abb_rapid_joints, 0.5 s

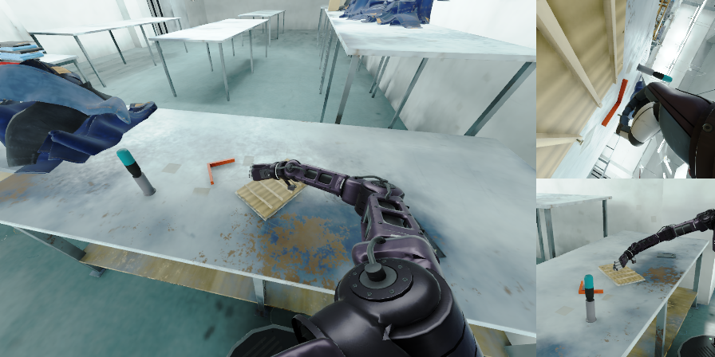R joints 40 59 -54 78 -61 16 48, 615 -322 68, 87 -21 -45, 20 98 -7, 0, tips 15 32 90, 16 44 91, 5 36 60, -8 34 54, -18 33 48. Torso joints 618. Base. Head -34 44. Camera 119 -49 582, 59 -40 -70, -56 -83 0
MoveAbsJ [39.8,58.7,-54.2,77.9,-60.8,16.1,48.3], vmax, fine, tool0;
g_MoveTo 0.0;
Set_thumb [15.1,32.4,90.1];
Set_index [15.9,43.6,91.2];
Set_middle [5.4,36.0,60.3];
Set_ring [-8.2,33.9,53.6];
Set_little [-18.1,33.2,48.5];
Set_torso [617.6];
Set_base [0.0,0.0,0.0];
Set_head [-34.0,44.5];

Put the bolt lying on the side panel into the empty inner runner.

MoveAbsJ [39.2,58.6,-54.4,78.0,-61.1,15.4,47.8], vmax, fine, tool0;
Set_thumb [14.5,33.4,89.8];
Set_index [16.1,42.3,90.3];
Set_middle [5.2,36.3,59.9];
Set_ring [-8.2,33.9,53.2];
Set_little [-18.0,33.2,48.1];
Set_base [-0.1,-0.1,0.0];
